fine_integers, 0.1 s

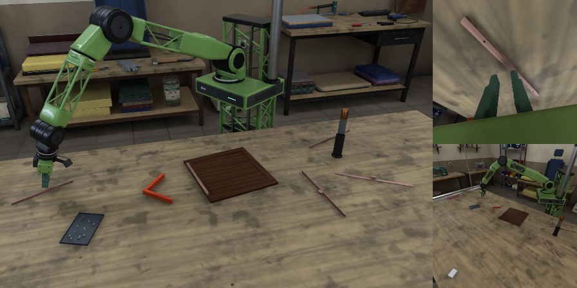R 1064 -51 22, 19 -19 -96, 53 85 -7, 24. Base. Camera 1410 1247 874, -61 -61 -50, -70 71 -1
106380,-5130,2234,7832,27938,-1987,2382,0,0,0

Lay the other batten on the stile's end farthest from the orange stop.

107123,-4676,2053,5889,29313,-1291,2386,-5,3,0
